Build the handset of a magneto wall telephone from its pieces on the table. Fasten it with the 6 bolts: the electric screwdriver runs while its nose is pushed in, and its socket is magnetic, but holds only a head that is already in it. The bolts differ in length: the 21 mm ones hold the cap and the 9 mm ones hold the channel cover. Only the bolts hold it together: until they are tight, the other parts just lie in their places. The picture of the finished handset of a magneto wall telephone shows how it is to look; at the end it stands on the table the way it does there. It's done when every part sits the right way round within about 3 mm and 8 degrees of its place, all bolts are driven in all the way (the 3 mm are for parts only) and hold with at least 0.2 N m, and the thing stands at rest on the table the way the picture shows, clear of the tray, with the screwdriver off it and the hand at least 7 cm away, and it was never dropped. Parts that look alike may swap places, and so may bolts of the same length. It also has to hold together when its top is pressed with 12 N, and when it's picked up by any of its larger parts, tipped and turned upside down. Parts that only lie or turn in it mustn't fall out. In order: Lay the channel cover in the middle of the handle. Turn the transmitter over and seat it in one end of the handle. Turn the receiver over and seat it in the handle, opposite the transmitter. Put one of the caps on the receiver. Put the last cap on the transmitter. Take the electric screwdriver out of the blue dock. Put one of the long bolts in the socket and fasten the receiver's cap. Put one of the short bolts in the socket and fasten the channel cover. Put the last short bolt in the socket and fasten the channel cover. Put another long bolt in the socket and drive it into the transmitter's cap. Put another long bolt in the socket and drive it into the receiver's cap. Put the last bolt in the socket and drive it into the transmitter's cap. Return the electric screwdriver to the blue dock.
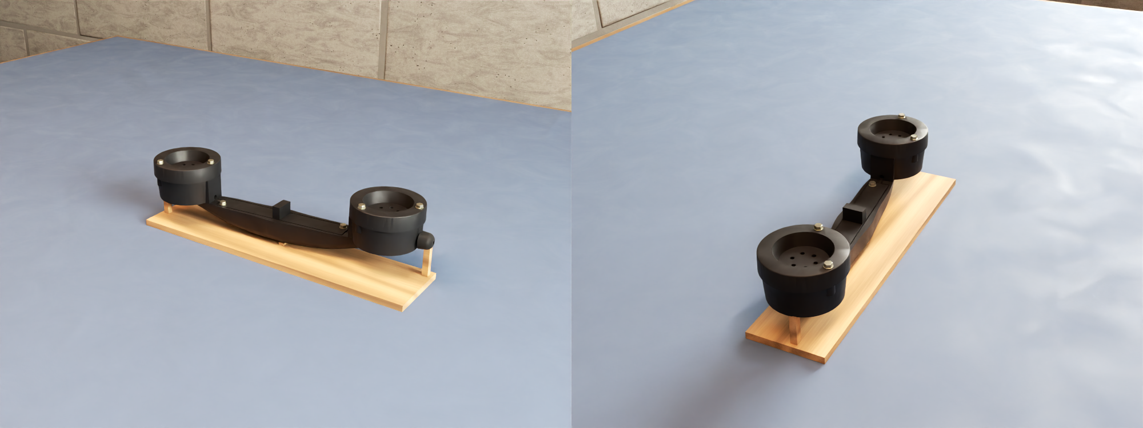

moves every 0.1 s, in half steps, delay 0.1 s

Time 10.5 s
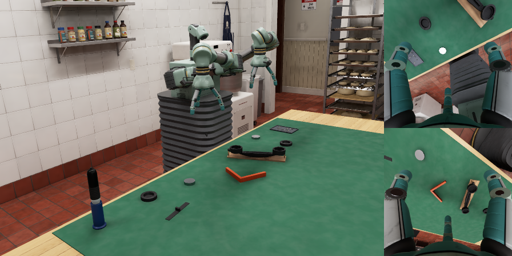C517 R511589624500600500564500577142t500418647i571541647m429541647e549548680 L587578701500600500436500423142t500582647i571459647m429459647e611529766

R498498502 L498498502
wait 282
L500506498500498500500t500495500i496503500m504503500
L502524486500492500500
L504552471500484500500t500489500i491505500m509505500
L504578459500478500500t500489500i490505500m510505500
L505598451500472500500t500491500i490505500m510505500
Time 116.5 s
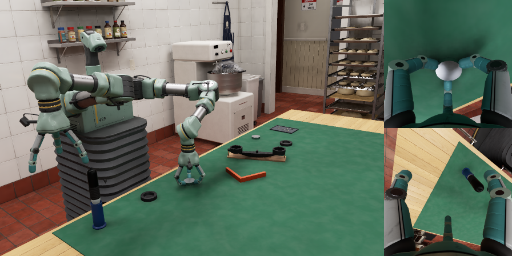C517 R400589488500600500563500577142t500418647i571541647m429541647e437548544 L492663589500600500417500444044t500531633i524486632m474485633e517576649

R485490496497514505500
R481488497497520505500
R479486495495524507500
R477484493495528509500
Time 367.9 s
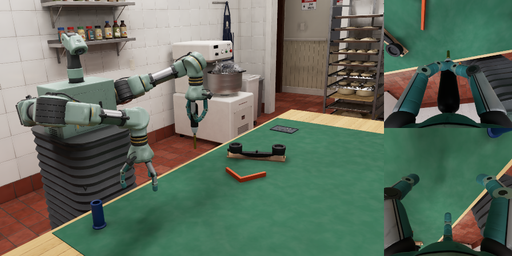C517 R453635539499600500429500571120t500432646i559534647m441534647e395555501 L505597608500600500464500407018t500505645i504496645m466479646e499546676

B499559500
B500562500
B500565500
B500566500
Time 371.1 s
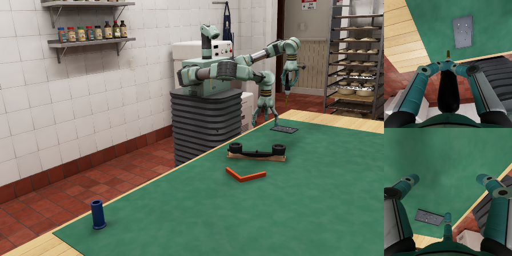C517 R599635711499600500429500571120t500432646i559534647m441534647e541555671 L651597779499600500463500407018t500505645i504496645m466479646e645546847

B500551500
B500548500
B500545500
B500542500
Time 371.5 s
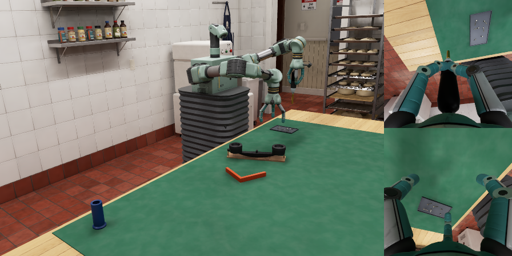C517 R612634726499600500429500571120t500432646i559534647m441534647e554555687 L664597795499600500463499407018t500505645i504496645m466479646e658546863

B500539500
B499536500
B499533500
B500530500
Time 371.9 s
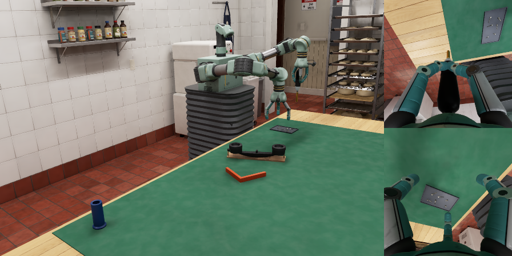C517 R622635738499600500429500571120t500432646i559534647m441534647e565555699 L674597806499600500463500407018t500505645i504496645m466479646e669546875

B500526500
B500522500
B500519500
B500515500
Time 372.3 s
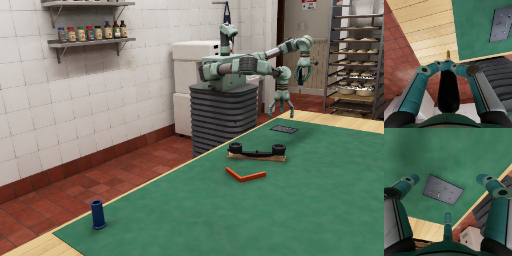C517 R629635746499600500429500571120t500432646i559534647m441534647e572555708 L681597814499600500463499407018t500505645i504496645m466479646e676546883

B500512500
B500508500
hold
hold
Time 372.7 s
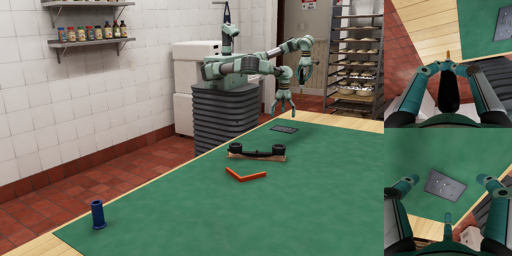C517 R631634749499600500429500571120t500432646i559534647m441534647e575555712 L684597818499600500463499407018t500505645i504496645m466479646e679546887

hold
hold
hold
hold
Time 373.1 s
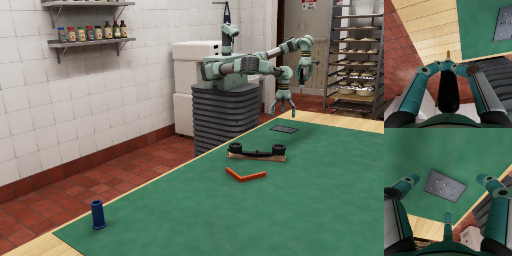C517 R631635749500600500429500571120t500432646i559534647m441534647e575555712 L683597817500600500463500407018t500505645i504496645m466479646e679546887

hold
hold
hold
hold
